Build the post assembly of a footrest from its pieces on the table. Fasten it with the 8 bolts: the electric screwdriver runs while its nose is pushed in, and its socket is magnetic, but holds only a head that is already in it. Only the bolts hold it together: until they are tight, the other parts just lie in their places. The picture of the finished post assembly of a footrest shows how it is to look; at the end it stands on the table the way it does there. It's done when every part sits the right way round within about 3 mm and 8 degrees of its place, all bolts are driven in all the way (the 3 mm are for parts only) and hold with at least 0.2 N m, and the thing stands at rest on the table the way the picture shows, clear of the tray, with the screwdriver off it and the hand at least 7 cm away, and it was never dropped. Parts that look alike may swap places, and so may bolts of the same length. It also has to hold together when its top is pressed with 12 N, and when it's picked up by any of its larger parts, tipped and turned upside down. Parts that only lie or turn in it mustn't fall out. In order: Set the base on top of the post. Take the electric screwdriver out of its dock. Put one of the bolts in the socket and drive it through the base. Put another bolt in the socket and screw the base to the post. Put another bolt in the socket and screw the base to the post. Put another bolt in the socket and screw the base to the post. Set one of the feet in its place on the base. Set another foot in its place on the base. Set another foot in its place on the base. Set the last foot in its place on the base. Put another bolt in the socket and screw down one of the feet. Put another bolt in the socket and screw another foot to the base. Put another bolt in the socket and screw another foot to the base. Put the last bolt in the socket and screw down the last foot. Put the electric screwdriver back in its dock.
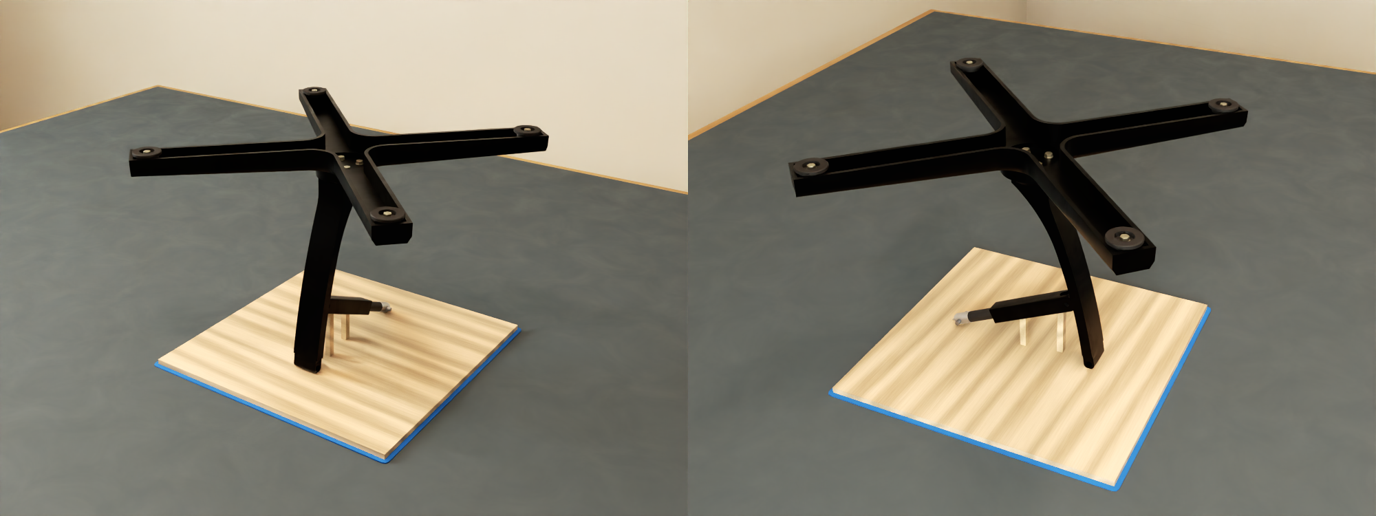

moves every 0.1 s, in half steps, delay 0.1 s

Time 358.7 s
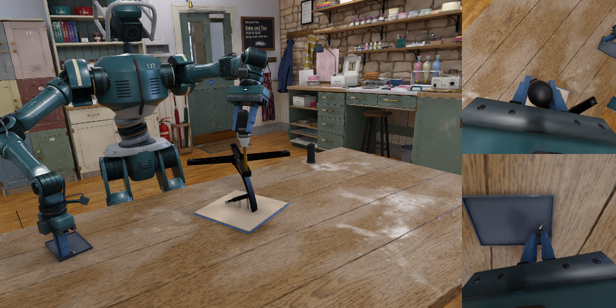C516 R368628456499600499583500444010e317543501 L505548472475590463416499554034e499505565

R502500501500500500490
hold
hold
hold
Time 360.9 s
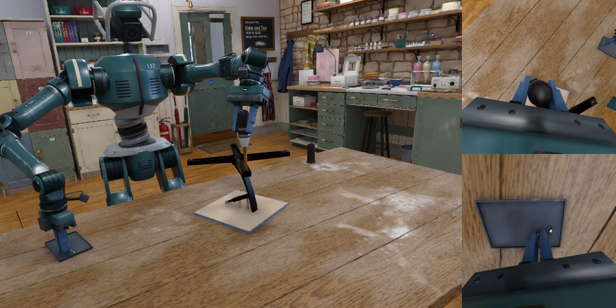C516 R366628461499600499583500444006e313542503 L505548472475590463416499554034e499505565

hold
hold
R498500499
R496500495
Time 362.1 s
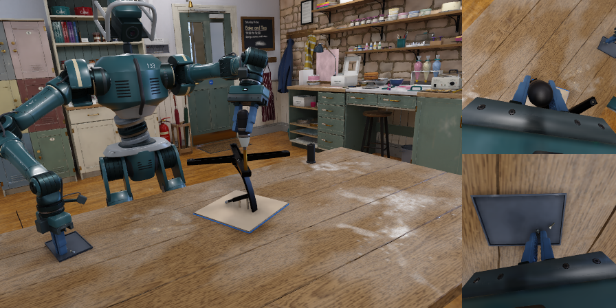C516 R364628459499600500582501443003e314542503 L505548472475590463416500554034e500505565

hold
hold
hold
hold
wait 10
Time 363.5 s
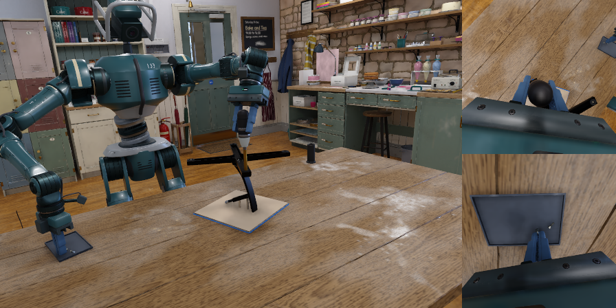C516 R365628459499600500582500443002e313542503 L505548472475590463416499554034e500505565

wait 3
R499500502 L501510498
R501494503 L501506498
R507480505505502496500 L501498498
R515458510510504490500 L501488498
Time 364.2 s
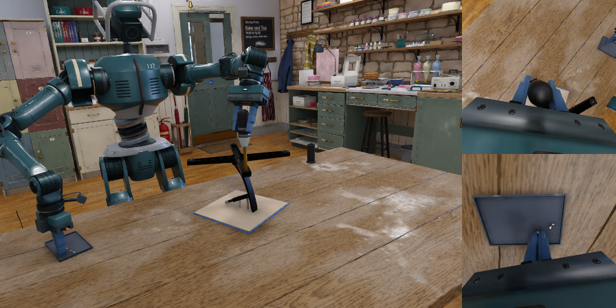C516 R365626460500600501582500443002e313541503 L505547472475590463416499554034e499504565

R527440521517506482500 L497478501501502498500
R538430533524508475500 L487466505501508498500
R550428544530508470500 L465456515498518499500
R557436551532510468500 L439468526500532500500
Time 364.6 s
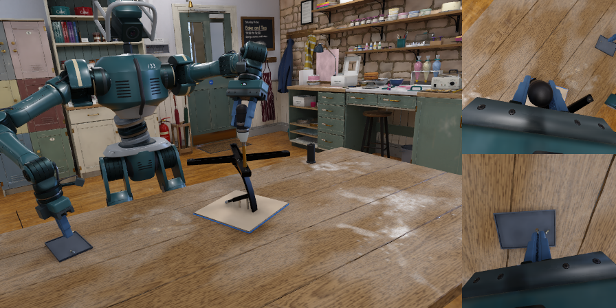C516 R372613466517597516579497438002e309537503 L502542473474590465420500560034e500502566

R565446557532510468500 L421482533500542500500
R570452560532510468500 L410490540502550501500
R568454559530510470500 L407492543500552500500
R570456560530510470500 L404492544499552502500
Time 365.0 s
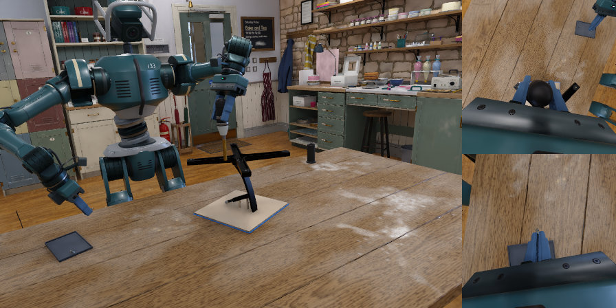C516 R386602478539585534573494432002e308538504 L484539481464590476444500583034e503501569

R568456559530508470500 L407492543501552503500
R568456559530508470500 L409494544502552501500
R568454556530510470500e503514507 L407494543502554501500
R568454556530510470500 L407492543500552500500
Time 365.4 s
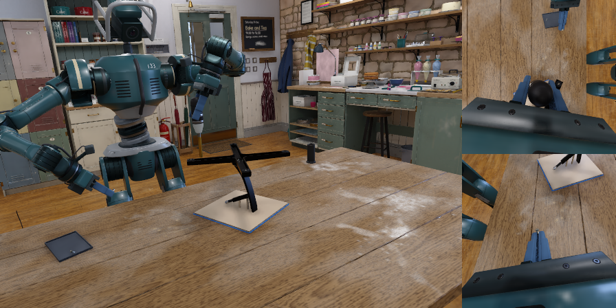C516 R401593491558566548567495426002e309541505 L465538489457590491479500598034e502502568

R568452556529510469500 L407490543500552500500
R567452558529510469500 L409490544500552500500
R565452554529510472500 L410490543500552500500
R563454550529510472500 L410492543500552500500
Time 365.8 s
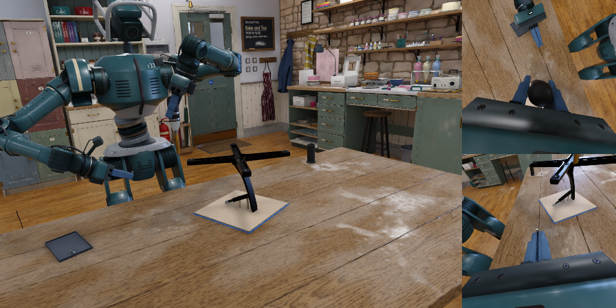C516 R415583502573541554560497420002e310547508 L445536498457590507516500599034e497501564

R554460542524508475500 L416494541500548500500
R537472531517506482500 L423498537502538501500
R522482518511504488500 L432502531502526501500
R509494508 L444508525500514500500
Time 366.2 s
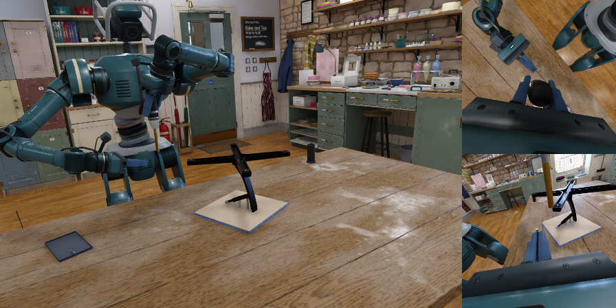C516 R424576509580523555556501417002e313553510 L428536506460590520544499590034e491501559

L459508518
L473506511
R500500500 L484504506
hold
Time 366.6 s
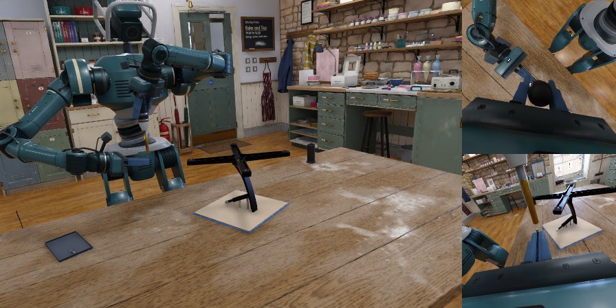C516 R424576509581522555556500417002e313553510 L421538509461590520545500589034e489502557

hold
hold
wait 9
L500502500
L501508498
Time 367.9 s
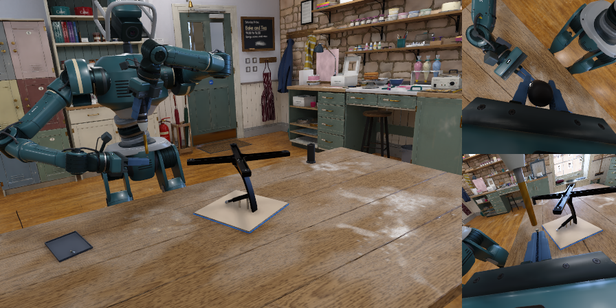C516 R424576509581522555556500417002e313553510 L421538509461590520545500589034e489502557

L502512497
L502508497
L501506498
hold
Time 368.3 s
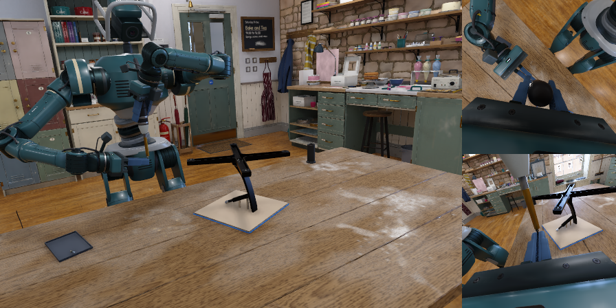C516 R424576509581522555556500417002e313553510 L422540508461590520545500589034e489503557

L500502500
R500498500
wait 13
L497502501
hold
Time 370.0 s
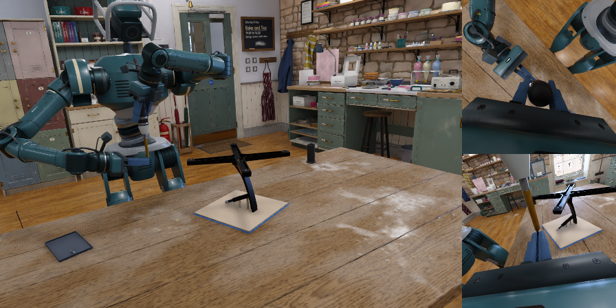C516 R424576509581522555556500417002e313553510 L422540508461590520545500589034e489503557

L494502501
hold
hold
L500500500
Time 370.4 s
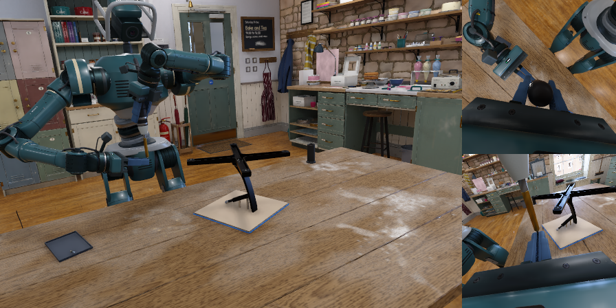C516 R424576509581522555556500417002e313553510 L421541508461590520545499589034e488503557

L501500498501486503500
L501500496501464503500
L499500494500450500500
L497500493500446500500
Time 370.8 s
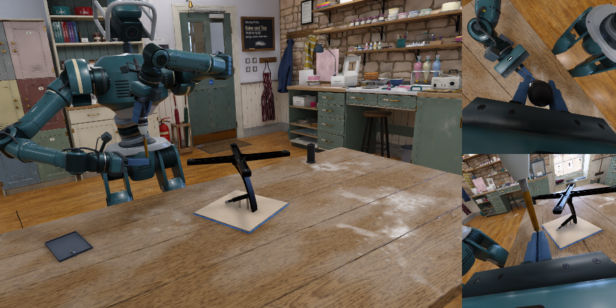C516 R424576509581522555556500417002e313553510 L421541508458590514530499595034e492503560

L497500493500446500500
L500500493500446500500
L502498494500444500500
L502498494500444500500
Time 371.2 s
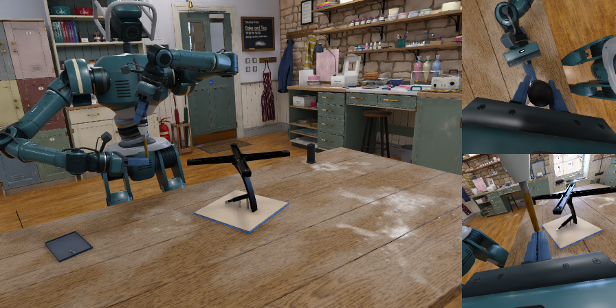C516 R424576509581522555556500417002e313553510 L422541507456590497491499600034e497500564

L502498494500446500500
L502498494500446500500e508460517
L494500501500458500500e489406519
L496500502500470500500e462352530
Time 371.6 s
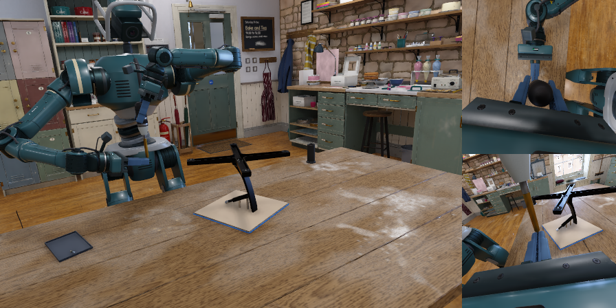C516 R424576509581522555556501417002e313553510 L423541506461590480454499589034e498489568

L500498500502474501500e445356530
L505498496502476501500e441392525
L504498498503478499500e440414520
L503498499501472498500e421412523
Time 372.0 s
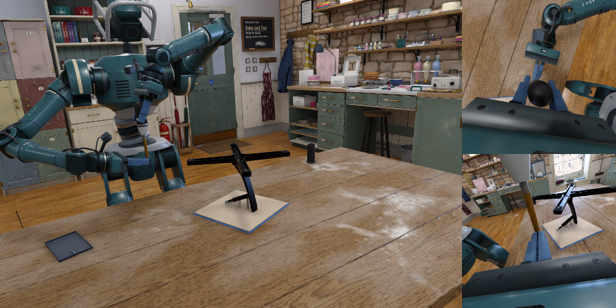C516 R424576509581522555556500417001e313553510 L423541505465590474438499579034e487465573

L501500498501460498500e386400528
L504498498501460498500e384416527
L504498498501476498500
Le471486504
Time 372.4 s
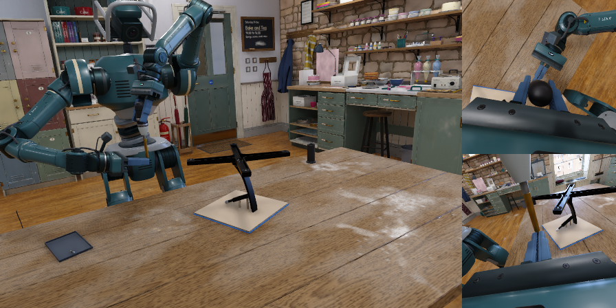C516 R424576509581522555556500417002e313553510 L424541505473590466421499561034e468450578

hold
L502500501499500497500
L500500500
hold
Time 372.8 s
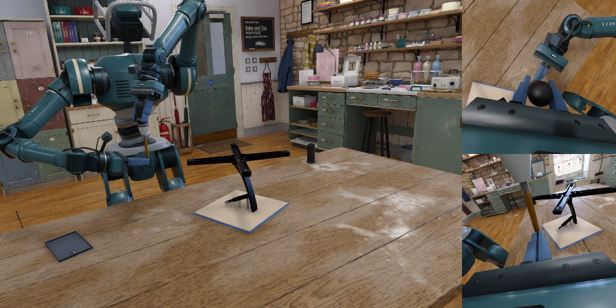C516 R424576509581522555556500417002e313553510 L424541505473590465420499560034e467449578

hold
hold
hold
hold
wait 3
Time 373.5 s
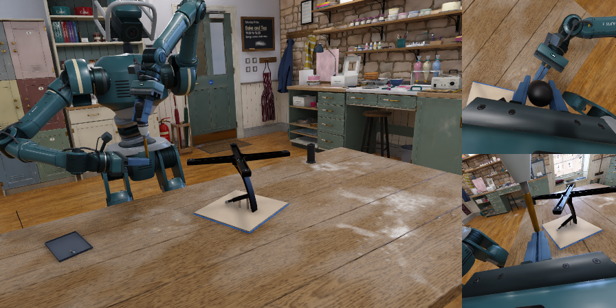C516 R424576509581522555556501417002e313553510 L424541505473590466420499560034e467449578

hold
L502500501498504499500
L501498503498522499500
L498498503499542497500
L498498503499552497500
L498500503498556499500
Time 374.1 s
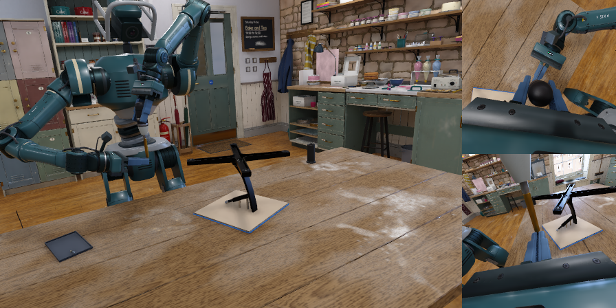C516 R424576509581522555556500417002e313553510 L423541505467590471433499574034e476455576

L498498506498556499500
L498498506498556499500
L498498506498556499500
L499498504500552500500
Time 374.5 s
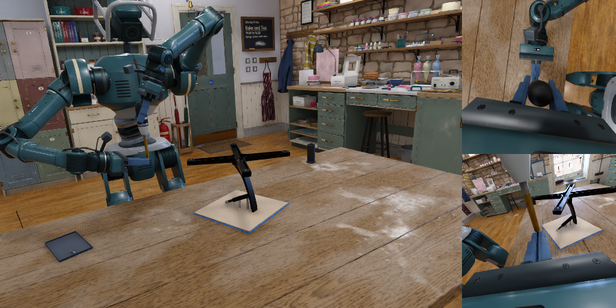C516 R424576509581522555556500417002e313553510 L422541506458590486467499594034e485465571

L499498502500534500500
L500498500498514499500
hold
L500498500
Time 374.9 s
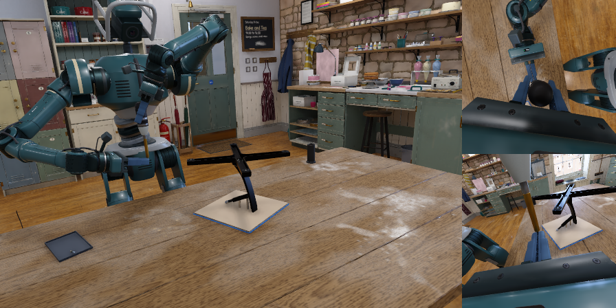C516 R424576509581522555556501417002e313553510 L422541506456590495487499599034e486469569

hold
hold
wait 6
R499500502500498500514
R499500502500498500507
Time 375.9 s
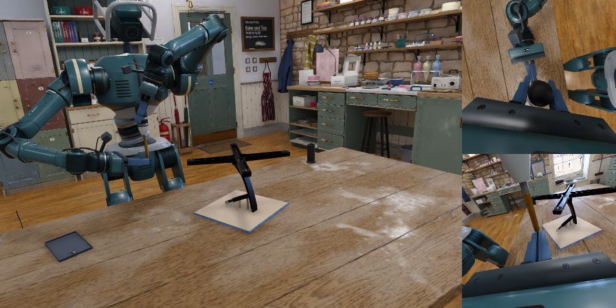C516 R424576509581522555556501417004e313553510 L422541506456590495487499599034e486469569

R500500500500500500500
hold
hold
R495502497 L504496505
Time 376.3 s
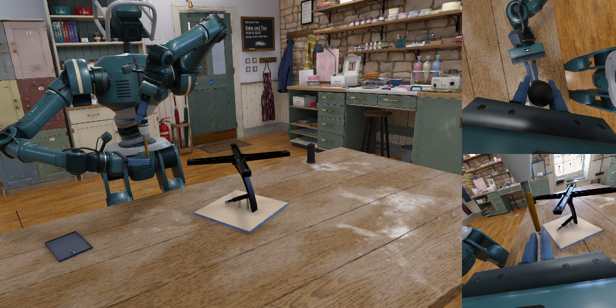C516 R424576509581522555556501417008e313553510 L422541506456590495487500599034e486469569

R487502491500500500503 L509492508
R475508480495500507500 L526490518500504500500
R464516468490502515500 L546488532500508500500
R461526461484510527500 L564490544500510500500
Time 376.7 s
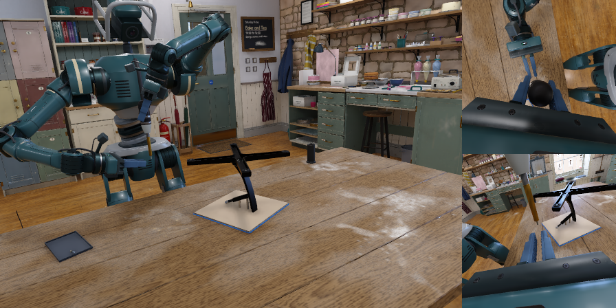C516 R419578505580527554556501417011e310550510 L427539510456590496490500599034e490468573

R462532460478518539500 L577494553501514498500
R468534458479532541500 L581498558503516499500
R473530457483544539500 L581498558502518501500
R477526462487550537500 L580498557500518500500
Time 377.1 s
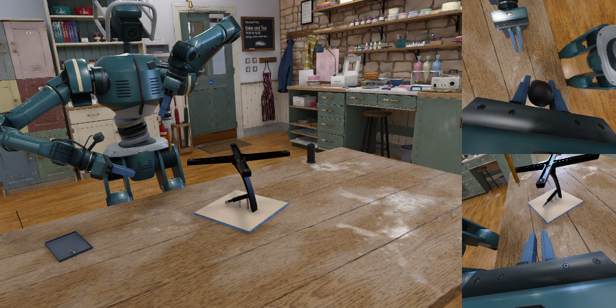C516 R413584497577555532537502407011e303540509 L443539521456590501500499600034e503470585

R478522465491554535500 L581498556500516500500
R478522468495556533500 L581500556500516500500e539514563
R477522470497556532500 L579500554500516500500
R477520470502556533500 L577500553500518500500
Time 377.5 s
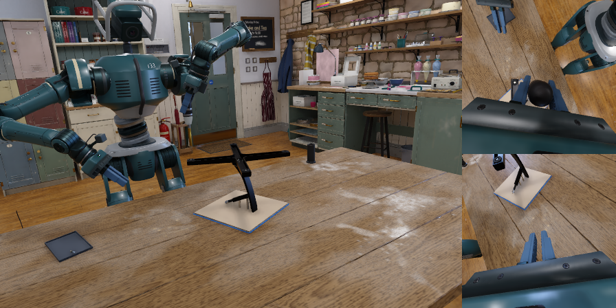C516 R408589490567574500499502400011e300533508 L460539533456590505512500599034e511474599

R474522467505558532500 L581500556501518498500
R474520467507560532500 L581498558501516498500
R472520471512560532500 L581498558500516500500
R471518475515560532500 L583498559502518501500e523538562
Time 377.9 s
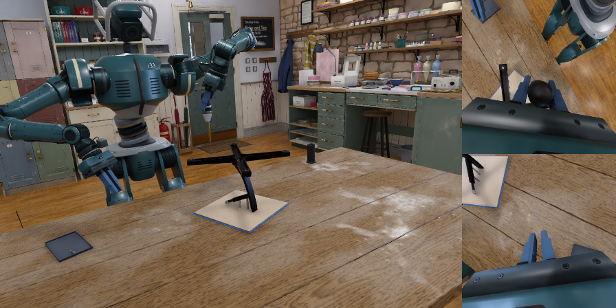C516 R403593484544588481458502409011e305536506 L476539545457590510524501597034e517479613

R471520475518558530500e543514476 L584500558503518499500
R471520478522558528500 L576502552501516498500
R472518481523558526500 L561506542500512500500
R473518484526558523500 L541512528500508500500
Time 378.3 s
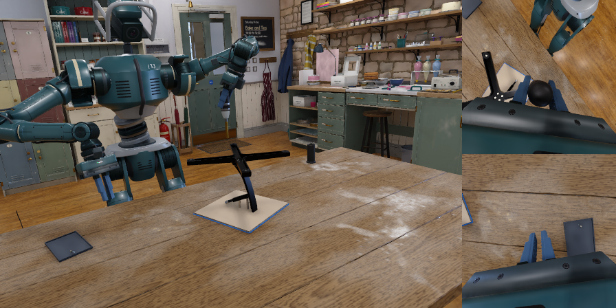C516 R398597479517597482424502435011e313539501 L492540555458590515535500594034e520486624

R475518483526558518500 L521514515
R475518483527558514500 L507512505501502498500
R475518483522558510500 L500510500
R478518480515560506500 L500506500
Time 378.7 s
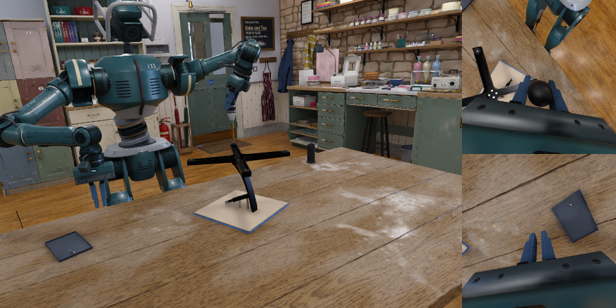C516 R393601475502600497404501473011e319542500 L494543557459590516537500593034e521488625

R479518478509562501500 L500504500
R479516478504562501500
R479518478502562501500
R480518476500562500500
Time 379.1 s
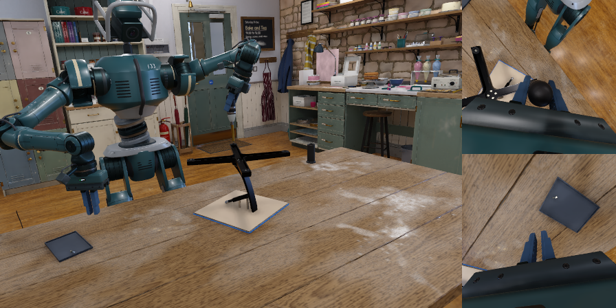C516 R388604470501600501402500518011e319544501 L494543557459590516537500593034e521488625

R481518475498562499500
R479518474497564501500
R479518478499564502500
R480518479500562500500
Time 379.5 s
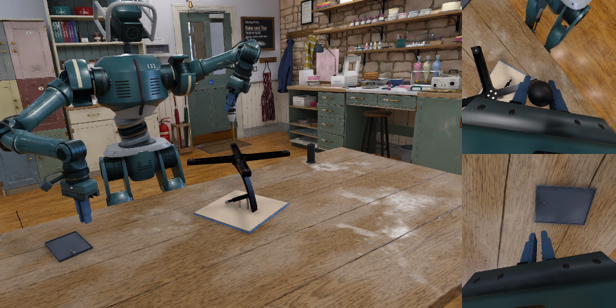C516 R384608465501600500420501560011e318545502 L494543557459590516536500593034e521488625

R484522481500562500500
R485526483500562500500
R487528484500564500500
R486532485500564500500
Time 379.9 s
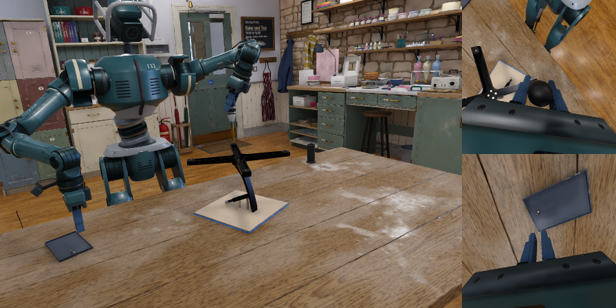C516 R380614461501600500455500589011e318548504 L494543557459590516536500593034e521488625

R489532488500564500500
R489532488500558500500
R491528489500550500500
R493526493500538500500
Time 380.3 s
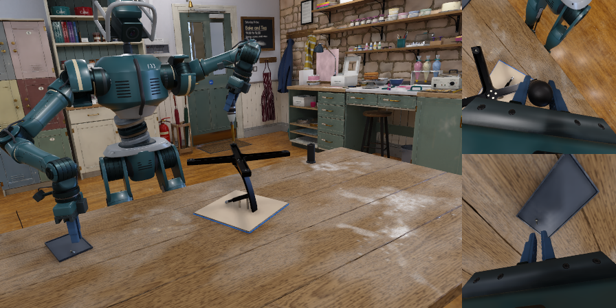C516 R377620458501600500495500600011e320551505 L494543557459590516537500593034e521488625

R497522498499520502500
R499514497497508501500
R498510499
R498506499
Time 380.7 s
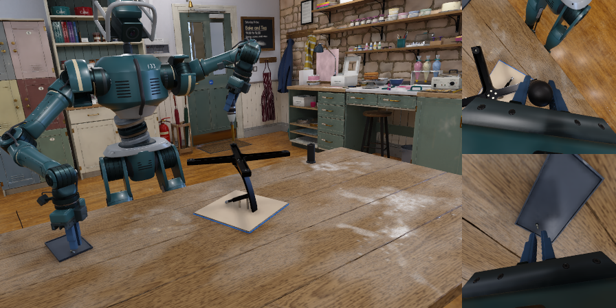C516 R377624457500600499506501600011e321553506 L494543557459590516537500593034e521488625

R500504500
hold
hold
hold
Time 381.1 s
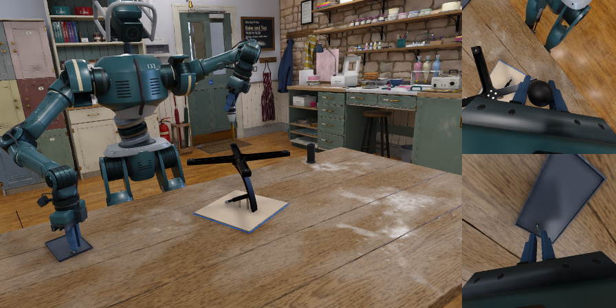C516 R377624457501600499505501600011e321553506 L494543557459590516537500593034e521488625

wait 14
L500500500
L501506496
L502512494
R500502500
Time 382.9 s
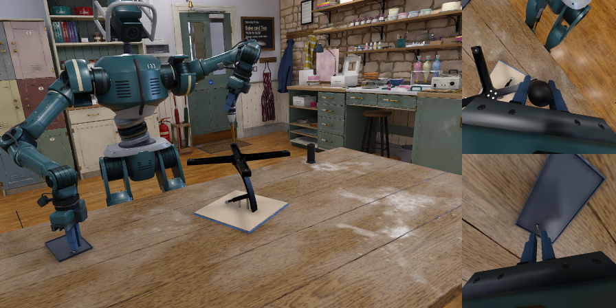C516 R377624457501600499505501600011e321553506 L494544557459590516537500593034e521488624

hold
hold
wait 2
L500502500
L502496501
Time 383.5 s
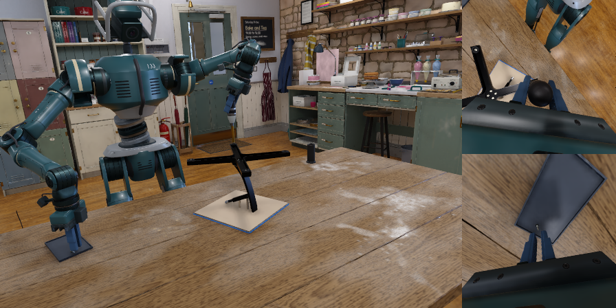C516 R377624457501600499505501600011e321553506 L494544557459590517537499593034e521488624

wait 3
L500500500
L500502500
L500504500
hold
